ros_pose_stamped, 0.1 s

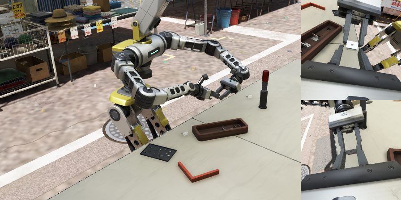R 445 70 135, 38 82 -43, 91 -42 0, 29. L 456 92 115, -38 -82 -42, -91 42 0, 42. Base. Camera 1095 -1502 930, -51 74 -43, 84 54 -6
right_pose: {position: {x: 0.4452, y: 0.0701, z: 0.1346}, orientation: {x: -0.712, y: -0.454, z: -0.451, w: 0.289}}
right_gripper: {position: 0.0294}
left_pose: {position: {x: 0.4557, y: 0.0924, z: 0.1150}, orientation: {x: 0.452, y: -0.711, z: 0.289, w: 0.454}}
left_gripper: {position: 0.0416}
base: {forward: 0.0000, left: 0.0000, turn_left: 0.000}

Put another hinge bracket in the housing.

right_pose: {position: {x: 0.4463, y: 0.0613, z: 0.1365}, orientation: {x: -0.719, y: -0.456, z: -0.440, w: 0.285}}
right_gripper: {position: 0.0273}
left_pose: {position: {x: 0.4609, y: 0.1061, z: 0.1202}, orientation: {x: 0.458, y: -0.710, z: 0.284, w: 0.453}}
